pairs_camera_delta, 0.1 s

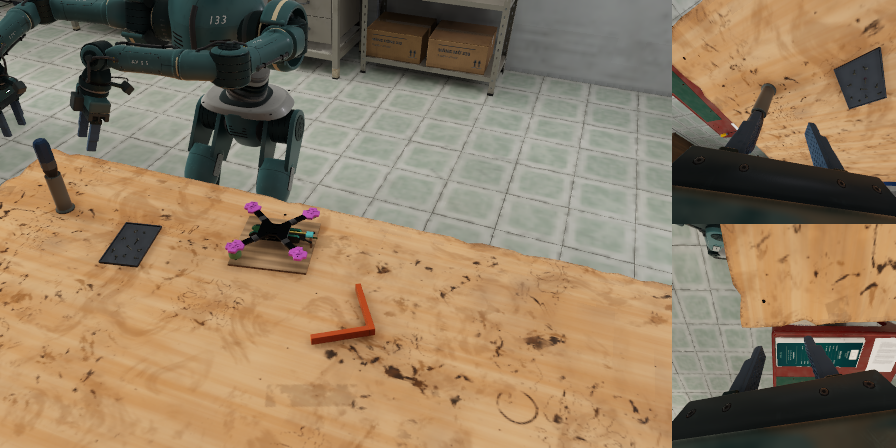R -889 -269 1546, 0 77 64, -16 63 -76, 55. L -599 -205 1348, -33 82 46, 57 56 -60, 62. Base. Camera 905, 0 -77 -63

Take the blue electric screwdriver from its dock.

R: rotation rx=+0.1 ry=+0.2 rz=-0.1 | L: position x=-47 y=-15 z=-2 rotation rx=-3.0 ry=+2.5 rz=+4.8 | base forward=+0 left=+0 turn_left=+0.0
